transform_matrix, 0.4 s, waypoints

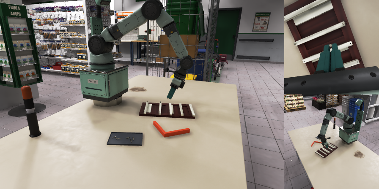R 419 46 87, -35 -5 -93, -10 100 -1, 6. Camera 700 -980 450, -39 86 -32, 91 41 0
matrix: -0.930 -0.098 -0.354 0.419 -0.088 0.995 -0.046 0.046 0.357 -0.012 -0.934 0.087; gripper: 0.006

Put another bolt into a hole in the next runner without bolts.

matrix: -0.833 -0.206 -0.514 0.421 -0.169 0.979 -0.118 0.102 0.527 -0.011 -0.850 0.056; gripper: 0.000
